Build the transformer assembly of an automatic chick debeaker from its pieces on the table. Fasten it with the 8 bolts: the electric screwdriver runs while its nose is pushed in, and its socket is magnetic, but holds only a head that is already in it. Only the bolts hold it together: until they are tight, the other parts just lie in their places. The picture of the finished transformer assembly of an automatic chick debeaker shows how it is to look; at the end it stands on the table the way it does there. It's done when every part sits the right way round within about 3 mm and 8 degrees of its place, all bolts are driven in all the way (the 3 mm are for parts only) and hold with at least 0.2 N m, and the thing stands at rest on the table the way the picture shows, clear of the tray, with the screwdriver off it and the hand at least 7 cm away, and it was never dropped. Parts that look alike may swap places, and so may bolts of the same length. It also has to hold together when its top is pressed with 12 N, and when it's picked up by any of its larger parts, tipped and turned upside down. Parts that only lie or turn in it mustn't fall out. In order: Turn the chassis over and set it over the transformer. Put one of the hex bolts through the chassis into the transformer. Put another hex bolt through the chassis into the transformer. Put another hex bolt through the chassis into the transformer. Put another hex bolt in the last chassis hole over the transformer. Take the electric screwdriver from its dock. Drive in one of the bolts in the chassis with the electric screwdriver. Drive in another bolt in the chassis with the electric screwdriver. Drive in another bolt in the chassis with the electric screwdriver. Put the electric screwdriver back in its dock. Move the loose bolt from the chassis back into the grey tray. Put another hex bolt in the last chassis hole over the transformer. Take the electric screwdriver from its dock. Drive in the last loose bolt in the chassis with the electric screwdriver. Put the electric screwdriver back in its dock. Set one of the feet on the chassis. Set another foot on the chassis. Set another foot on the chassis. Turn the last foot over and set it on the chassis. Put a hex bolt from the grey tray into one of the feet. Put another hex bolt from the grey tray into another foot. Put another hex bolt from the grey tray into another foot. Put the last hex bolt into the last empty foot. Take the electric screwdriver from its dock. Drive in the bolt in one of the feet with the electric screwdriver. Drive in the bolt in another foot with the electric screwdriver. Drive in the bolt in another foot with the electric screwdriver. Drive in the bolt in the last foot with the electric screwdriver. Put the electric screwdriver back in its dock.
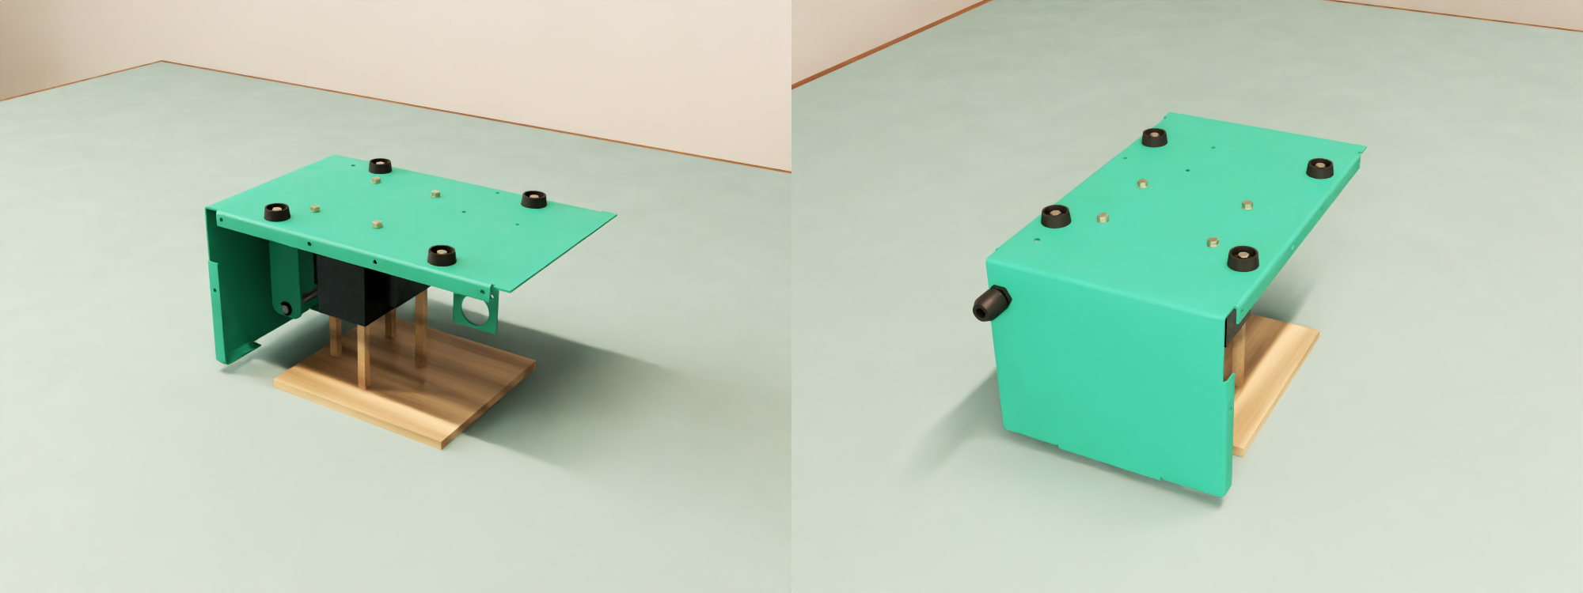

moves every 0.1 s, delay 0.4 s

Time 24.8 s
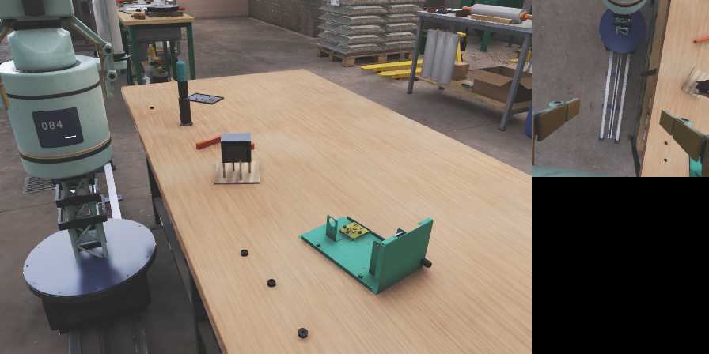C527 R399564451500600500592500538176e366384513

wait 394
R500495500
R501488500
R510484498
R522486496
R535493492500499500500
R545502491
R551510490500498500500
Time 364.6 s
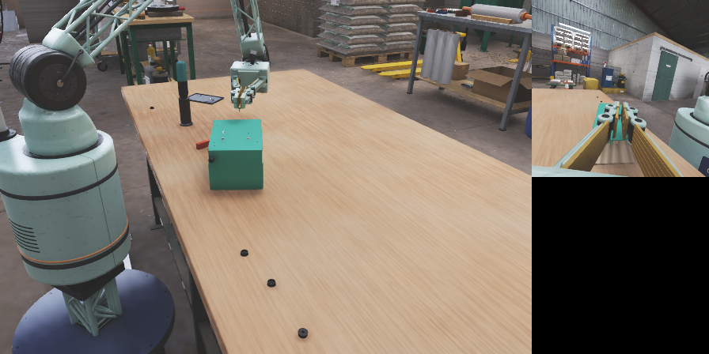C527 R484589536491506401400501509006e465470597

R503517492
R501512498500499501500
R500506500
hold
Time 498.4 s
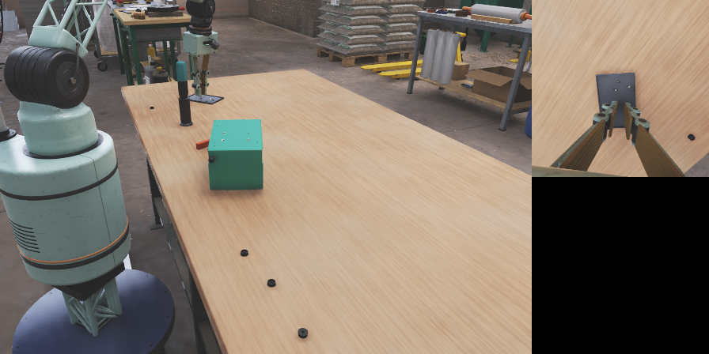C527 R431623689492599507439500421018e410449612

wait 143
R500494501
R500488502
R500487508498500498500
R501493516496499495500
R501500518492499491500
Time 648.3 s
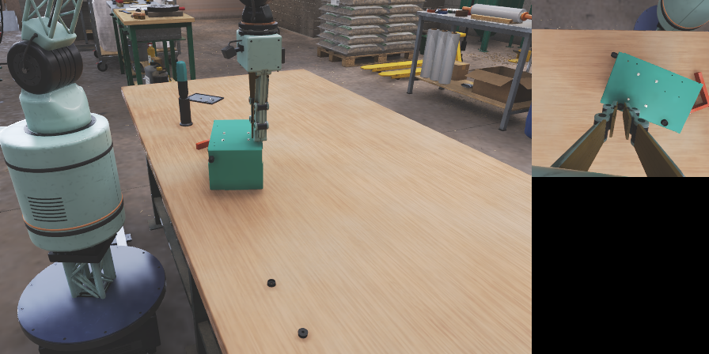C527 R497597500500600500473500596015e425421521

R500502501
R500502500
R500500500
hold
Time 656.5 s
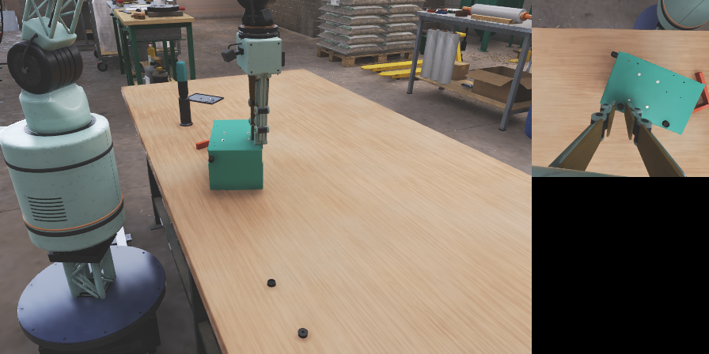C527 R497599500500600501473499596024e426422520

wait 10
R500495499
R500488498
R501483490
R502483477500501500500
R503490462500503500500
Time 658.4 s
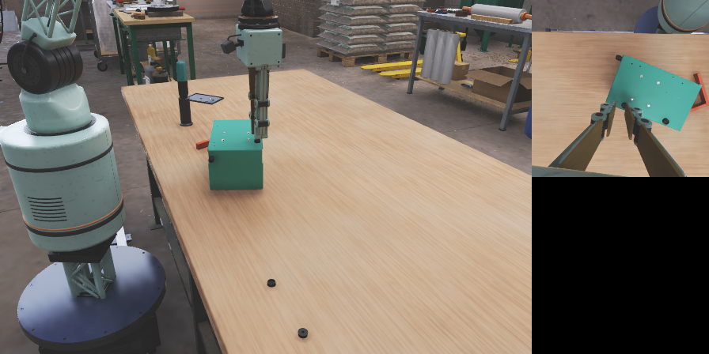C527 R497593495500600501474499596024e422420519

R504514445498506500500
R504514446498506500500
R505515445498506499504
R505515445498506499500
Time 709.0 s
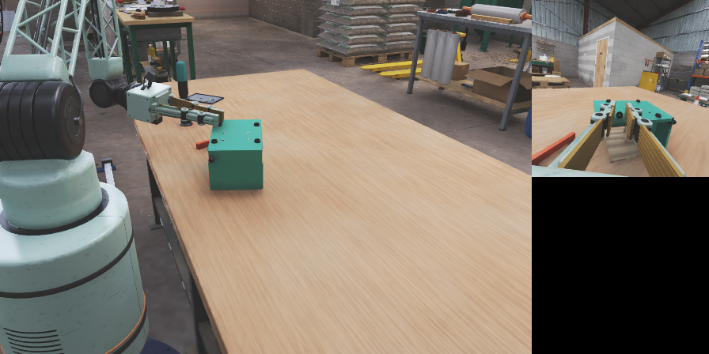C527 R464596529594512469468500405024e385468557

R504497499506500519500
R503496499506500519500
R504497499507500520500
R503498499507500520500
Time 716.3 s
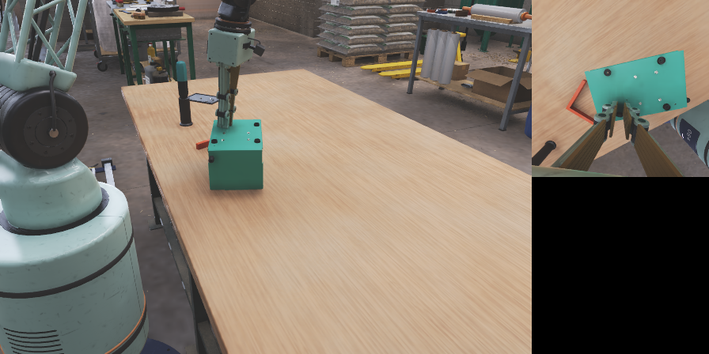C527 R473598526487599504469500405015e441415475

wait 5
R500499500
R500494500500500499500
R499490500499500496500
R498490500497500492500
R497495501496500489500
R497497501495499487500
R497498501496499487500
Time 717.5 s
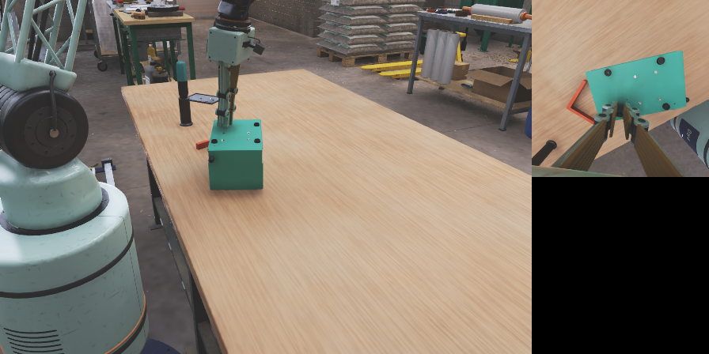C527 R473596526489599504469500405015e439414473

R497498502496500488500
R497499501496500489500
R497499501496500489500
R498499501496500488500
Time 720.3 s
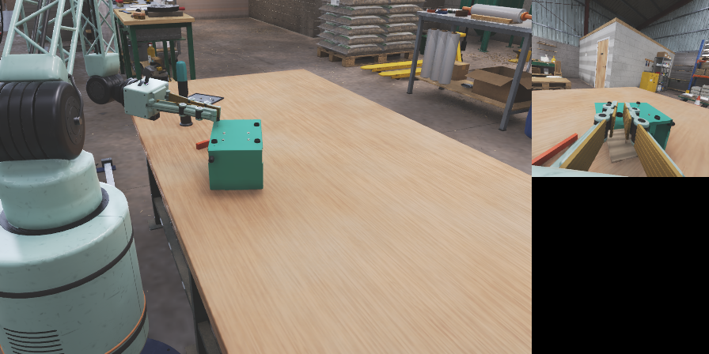C527 R462596530595507469469501405015e382472560

R500500499
hold
hold
hold
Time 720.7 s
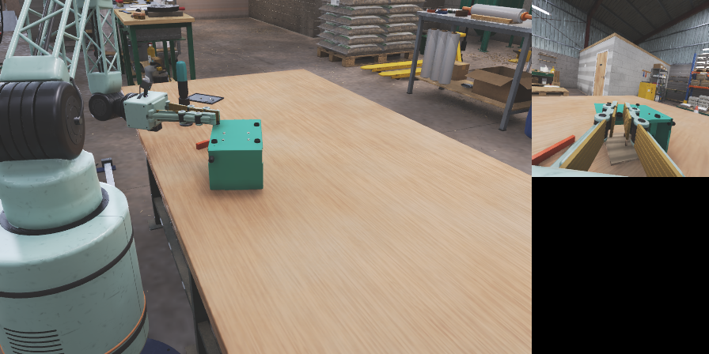C527 R462598530595500469469501405015e381481565

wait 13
R500501500499500499500
R501502501499501498500
R501502501499501498500
R501502500
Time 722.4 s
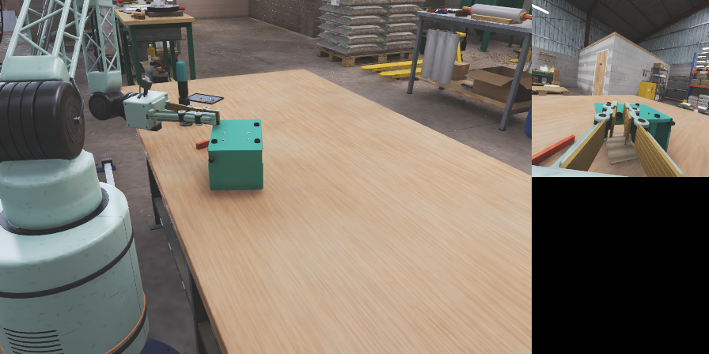C527 R462598530595500469469500405015e381480565

hold
R500502500
R500502500
R500502500
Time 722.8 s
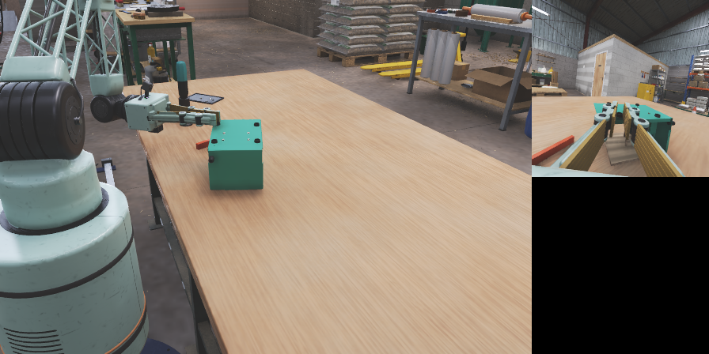C527 R462599530594498467467500406015e381482566

R500502500
hold
R500500500
hold
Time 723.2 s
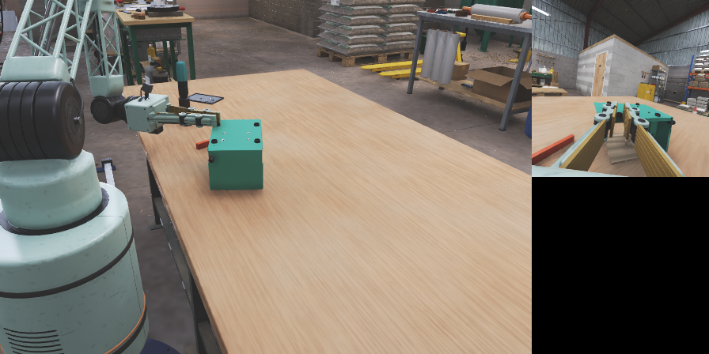C527 R462600530595498468468500405015e381484567

hold
hold
hold
hold
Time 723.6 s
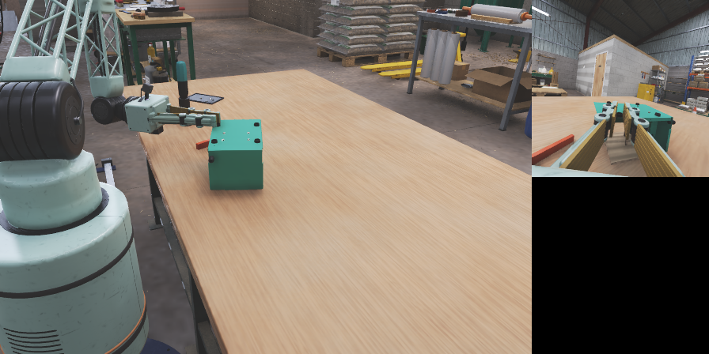C527 R462600530595498468468500405015e381484567

hold
hold
hold
hold
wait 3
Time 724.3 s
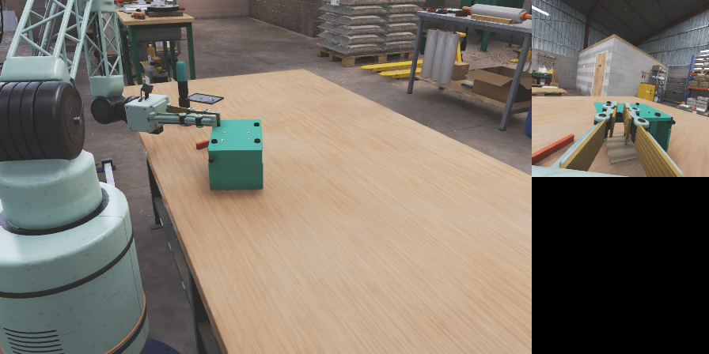C527 R462600530595498468468500405015e381484567

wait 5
R500500500501499502500
R500500500502499503500
hold
hold
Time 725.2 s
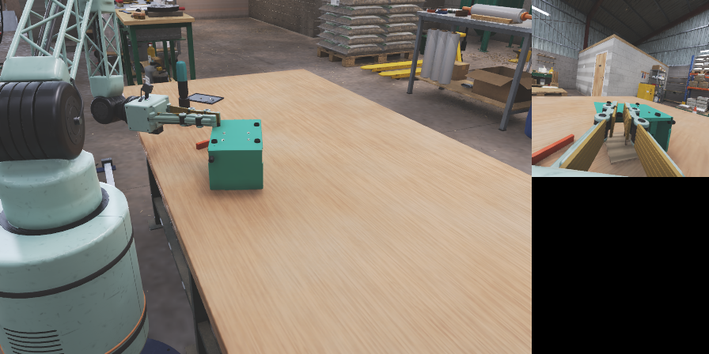C527 R462600530595498468468500405015e381484567

hold
hold
hold
hold
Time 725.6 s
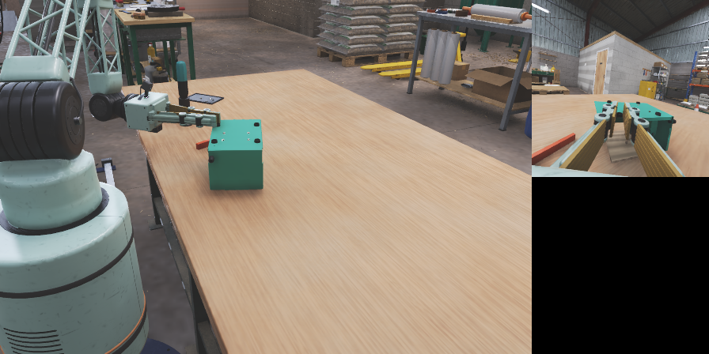C527 R462600530595501469469501405015e381481565

hold
hold
hold
hold
hold
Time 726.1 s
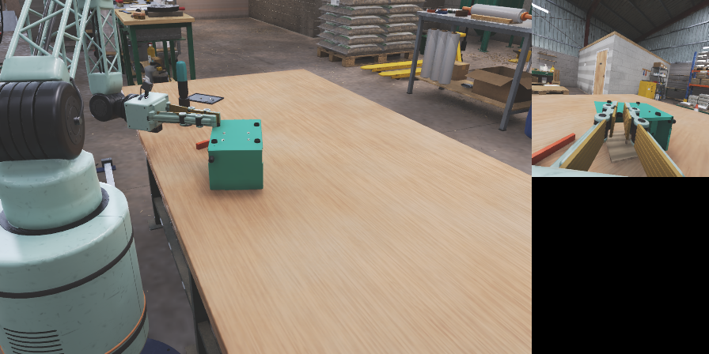C527 R462600530595501468468501405015e381481565

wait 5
R500501500500500500514
hold
hold
hold
R500500500500500500495
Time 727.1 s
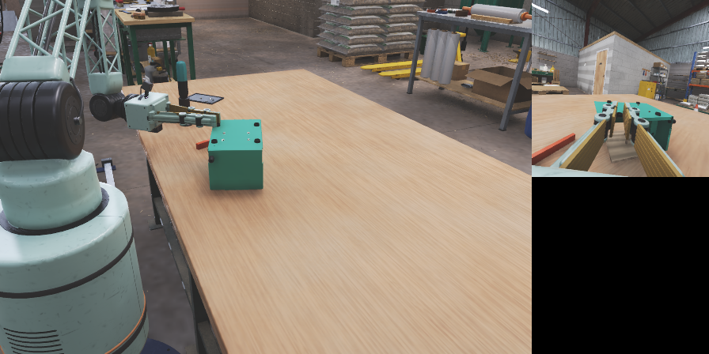C527 R462600530595501468468501405015e381481565

hold
hold
R500500500500500500505
R500500500500500500514
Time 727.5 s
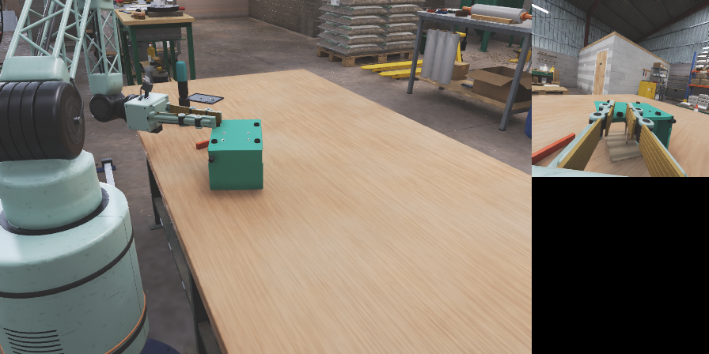C527 R462600530595501468468501405029e381482566

hold
hold
hold
R500500500500500500494
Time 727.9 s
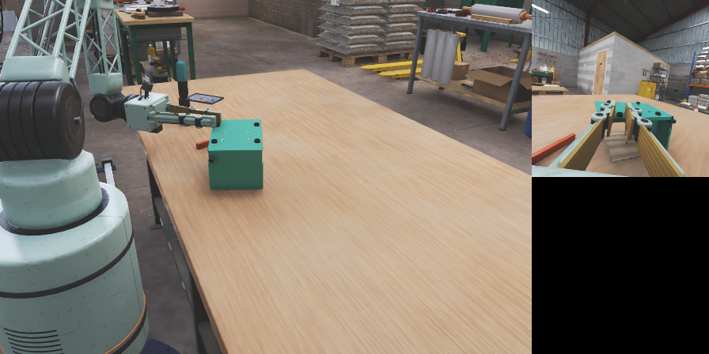C527 R462600530595501468468501405024e381482566

hold
hold
hold
hold
hold
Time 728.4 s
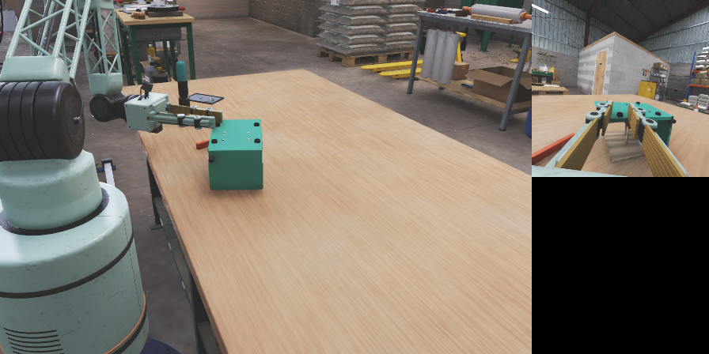C527 R462600530595501468468501405033e381482566

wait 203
R500499500
R500494500
R499487501
R492482507500500501500
R483481515500501502500
R472485525501502503500
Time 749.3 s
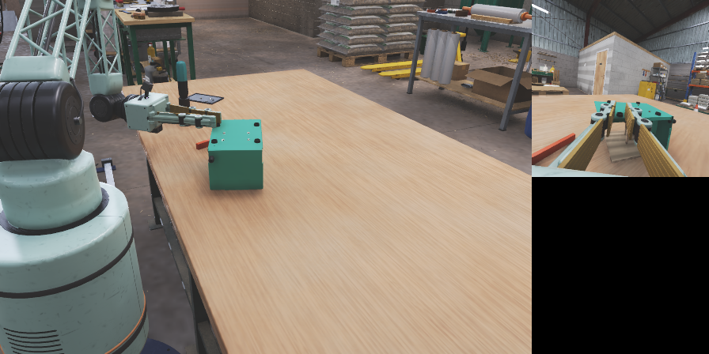C527 R462600530595501468468501405024e381482565

R465491532502502505500
R460497535503503507500
R460501535504504509503
R461505536504505511500
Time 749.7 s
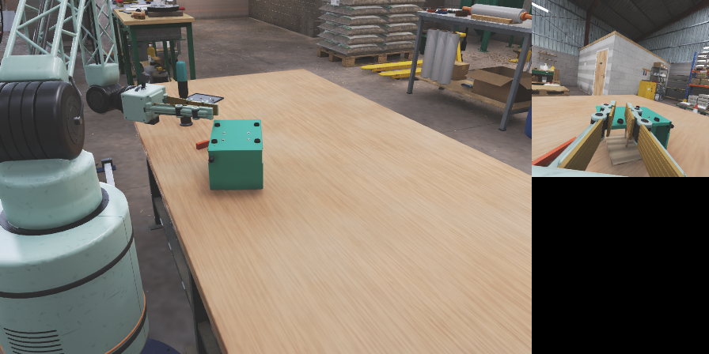C527 R459594533595502468468500405024e379473560

R461507536505505511500
R460508536505504512496
R459508536506504512494
R461507536506504512500
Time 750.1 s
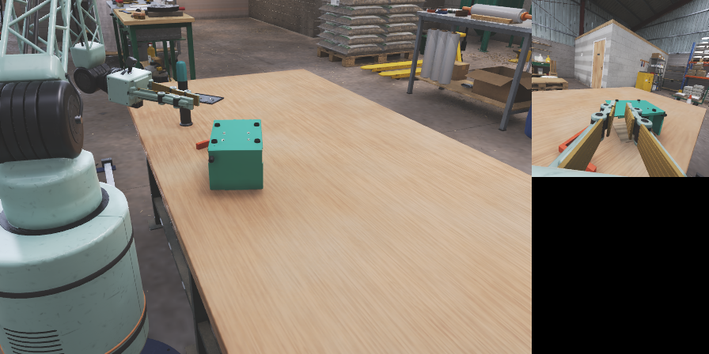C527 R441592548592516463463500407024e369463551

R463508538506505511500
R465508540506505511500
R467509543507504512500
R471509545507504512500
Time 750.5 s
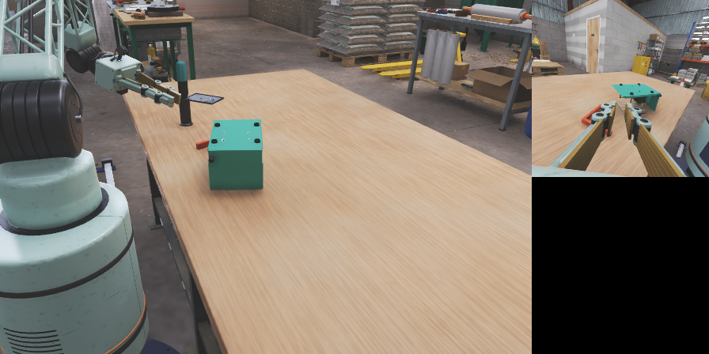C527 R426594561586531459457500410021e366461548

R475509547507504512503
R481510550507505511500
R486510551508505511497
R492511553508504511500
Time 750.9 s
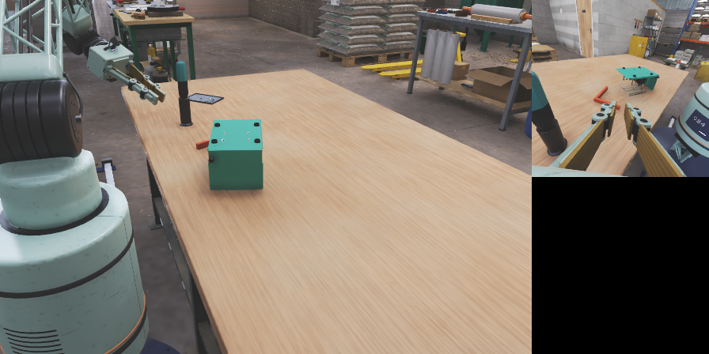C527 R411597578577547456450500413021e364462548

R497510553509504511500
R503511554509504511500
R509510553509504511500
R514510552509504510500
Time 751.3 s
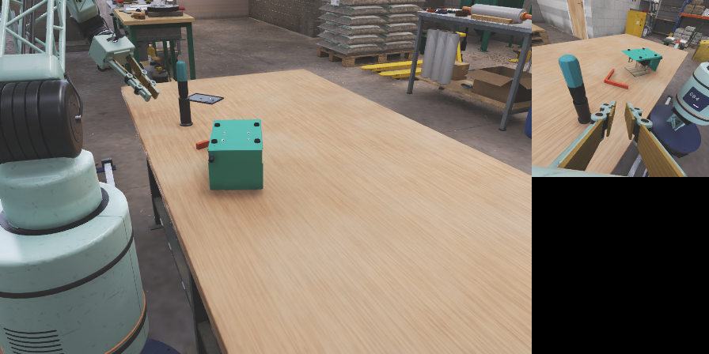C527 R402601601563563456443499418018e369468554

R517509552510504510500
R521509550510504510503
R525509549511504510503
R527509549511504509503
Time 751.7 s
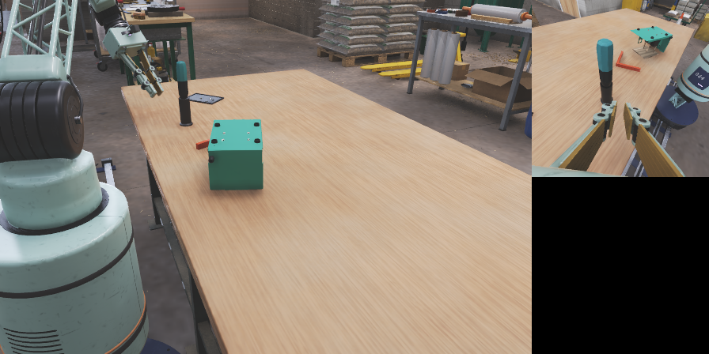C527 R402604620551575458438498421018e375474560

R527509548511504509495
R527509548511504509500
R528510548511504509500
R527511548511504509500
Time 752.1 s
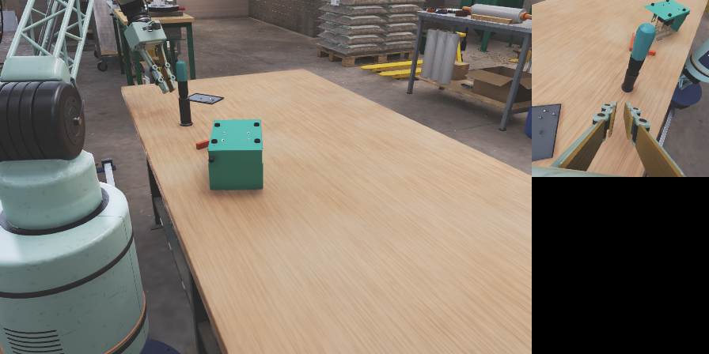C527 R410607641537585464433498426022e386482566

R527513548511504508500
R526517546510504506500
R524521542508503505500
R519524533506502503500
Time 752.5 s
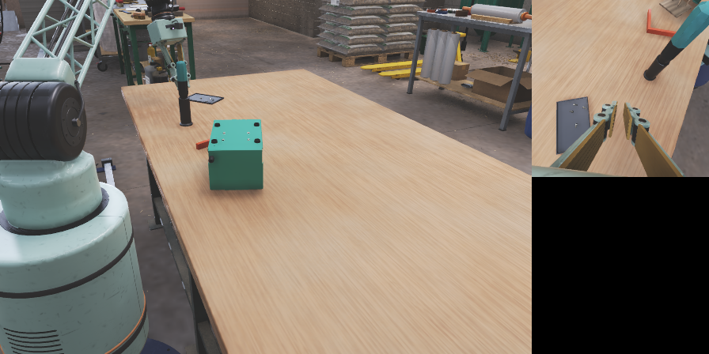C527 R420609661524593473429498430017e399492572

R514525523
R507523512
R503519505
R502511501
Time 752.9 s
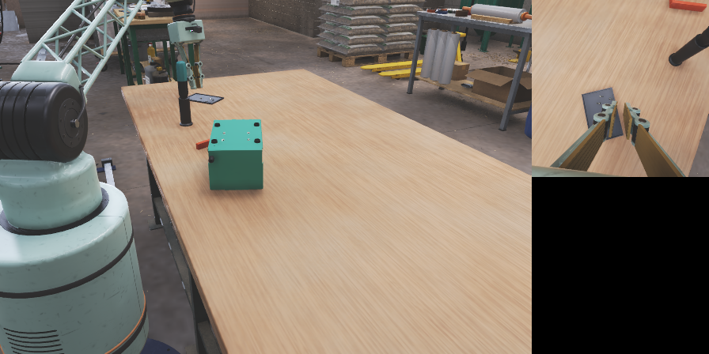C527 R431616681512598482425498434017e411515581

hold
hold
hold
hold
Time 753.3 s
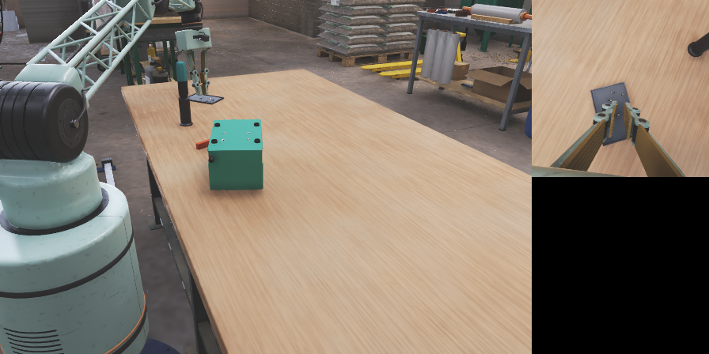C527 R433623686512598484424498435017e412523583

hold
hold
hold
hold
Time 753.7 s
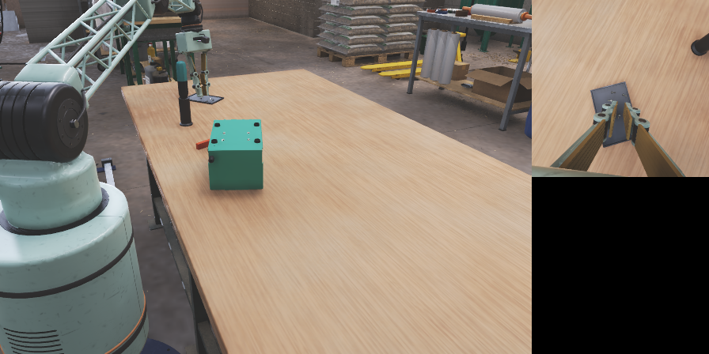C527 R434624686512598485424499435017e412522583

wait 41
R500500500500500500497
hold
R499502501500500500494
R499503501501499499500
R499504501
R499503501
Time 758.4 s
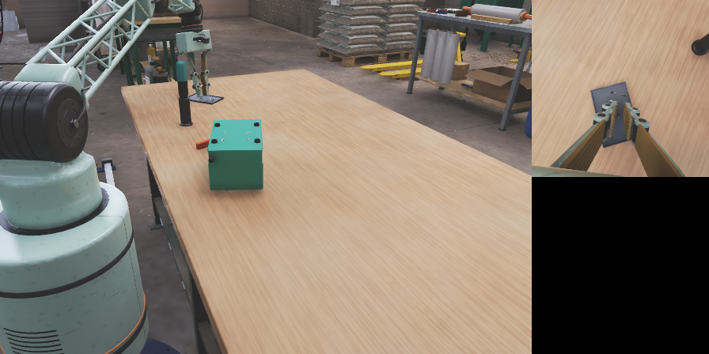C527 R434624686512598485424499435015e412521583

R500504502
R500504500
R500504500
R500504500
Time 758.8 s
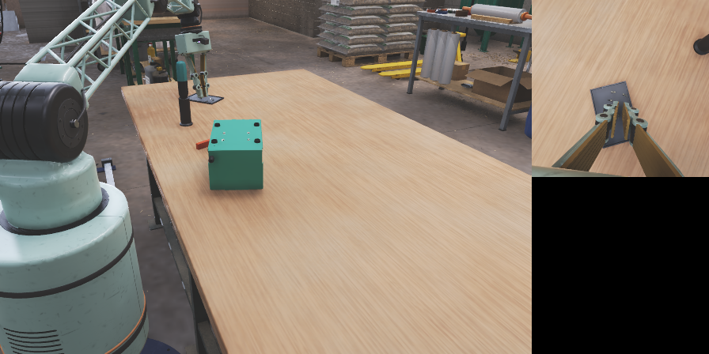C527 R433625686513598486425501434011e412521583

R500503500
R500502500
R500502500
R500503500
